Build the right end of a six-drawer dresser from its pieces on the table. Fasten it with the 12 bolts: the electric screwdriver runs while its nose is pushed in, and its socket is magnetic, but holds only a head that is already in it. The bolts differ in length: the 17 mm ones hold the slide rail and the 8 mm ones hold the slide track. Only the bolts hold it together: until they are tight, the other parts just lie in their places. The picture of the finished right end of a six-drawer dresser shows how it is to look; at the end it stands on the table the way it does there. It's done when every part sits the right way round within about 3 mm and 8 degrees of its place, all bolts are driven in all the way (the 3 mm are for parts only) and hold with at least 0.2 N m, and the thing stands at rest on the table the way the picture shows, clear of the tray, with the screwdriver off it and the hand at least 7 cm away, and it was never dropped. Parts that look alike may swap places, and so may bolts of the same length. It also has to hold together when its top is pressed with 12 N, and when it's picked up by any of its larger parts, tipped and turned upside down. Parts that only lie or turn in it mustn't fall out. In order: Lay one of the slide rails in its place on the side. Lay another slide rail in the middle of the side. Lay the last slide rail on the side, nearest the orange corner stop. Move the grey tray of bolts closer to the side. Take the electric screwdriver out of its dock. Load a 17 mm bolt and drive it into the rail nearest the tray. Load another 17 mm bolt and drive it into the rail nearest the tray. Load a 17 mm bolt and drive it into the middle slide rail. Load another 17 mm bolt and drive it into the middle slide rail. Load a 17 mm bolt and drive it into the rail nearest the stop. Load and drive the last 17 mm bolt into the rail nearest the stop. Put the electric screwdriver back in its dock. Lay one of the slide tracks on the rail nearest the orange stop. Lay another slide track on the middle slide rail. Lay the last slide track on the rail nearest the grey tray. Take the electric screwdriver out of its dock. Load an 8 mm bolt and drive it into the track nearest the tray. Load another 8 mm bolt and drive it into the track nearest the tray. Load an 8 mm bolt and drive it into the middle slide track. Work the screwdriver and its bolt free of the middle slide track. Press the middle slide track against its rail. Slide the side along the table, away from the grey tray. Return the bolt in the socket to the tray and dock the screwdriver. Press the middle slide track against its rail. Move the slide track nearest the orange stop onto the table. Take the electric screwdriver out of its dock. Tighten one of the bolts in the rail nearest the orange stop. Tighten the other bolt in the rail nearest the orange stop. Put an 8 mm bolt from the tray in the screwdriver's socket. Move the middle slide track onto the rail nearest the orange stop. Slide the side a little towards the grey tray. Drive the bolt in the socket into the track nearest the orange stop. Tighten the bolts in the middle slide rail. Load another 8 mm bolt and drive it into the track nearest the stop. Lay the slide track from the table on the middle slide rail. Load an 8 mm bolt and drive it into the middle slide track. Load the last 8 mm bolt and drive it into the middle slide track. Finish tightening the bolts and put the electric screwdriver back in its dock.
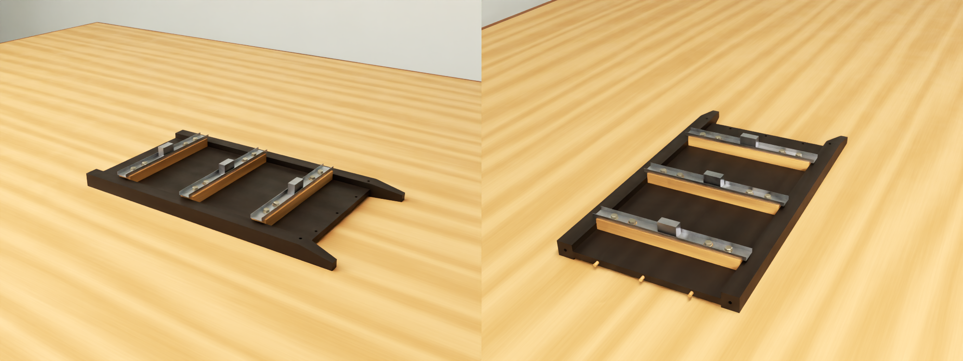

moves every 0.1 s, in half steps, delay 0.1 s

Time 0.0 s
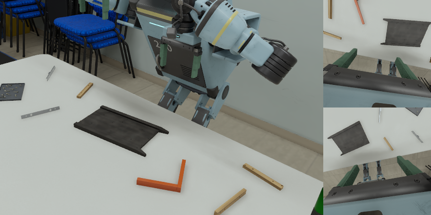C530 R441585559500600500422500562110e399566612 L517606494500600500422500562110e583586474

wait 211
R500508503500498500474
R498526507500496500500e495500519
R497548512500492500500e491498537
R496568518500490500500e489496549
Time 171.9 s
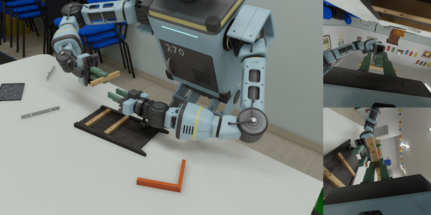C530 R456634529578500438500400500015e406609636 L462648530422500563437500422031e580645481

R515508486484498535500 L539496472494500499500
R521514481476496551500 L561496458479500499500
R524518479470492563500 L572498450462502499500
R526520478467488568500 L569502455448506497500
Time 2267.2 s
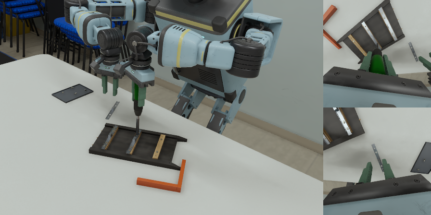C530 R459653535500600501405500531030e416593599 L487638495500600500448500585031e561584473

hold
hold
hold
hold
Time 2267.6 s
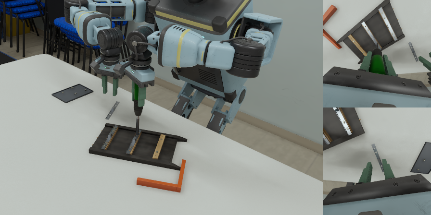C530 R459653535500600501405500531030e416593599 L487638495500600500448500585031e561584473

hold
hold
L500502500
L500504500
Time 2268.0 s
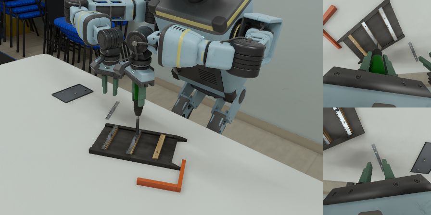C530 R459653535500600501405500531030e416593599 L487638495500600500448500585031e561584473

hold
hold
hold
hold
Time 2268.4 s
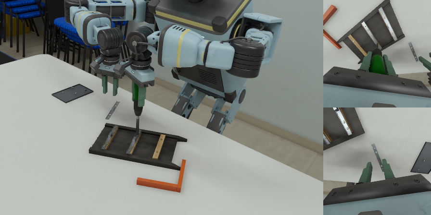C530 R459653536500600501405500531030e416593599 L487638495500600500448500585031e561584473

hold
hold
hold
hold
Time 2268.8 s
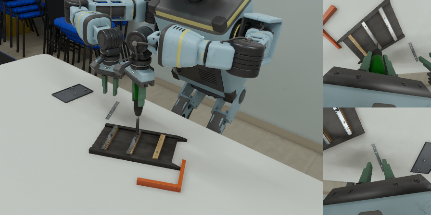C530 R459653536500600501405500531030e416593599 L487638495500600500448500585031e561584473

hold
hold
hold
hold
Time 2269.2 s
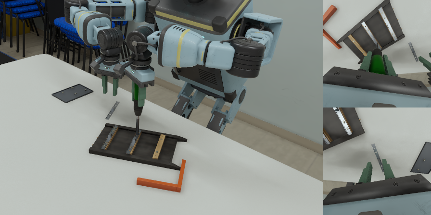C530 R459653536500600501405500531030e416593599 L487638495500600500448500585031e561584473

hold
hold
hold
hold
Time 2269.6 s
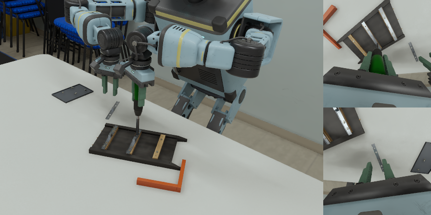C530 R459653536500600501405500531030e416593599 L487638495500600500448500585031e561584473

hold
hold
hold
hold
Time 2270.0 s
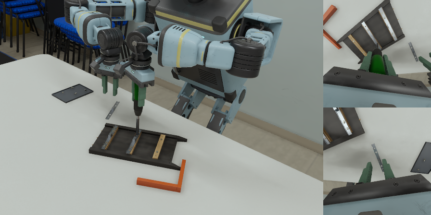C530 R459653536500600501405500531030e416593599 L487638495500600500448500585031e561584473

hold
hold
hold
hold
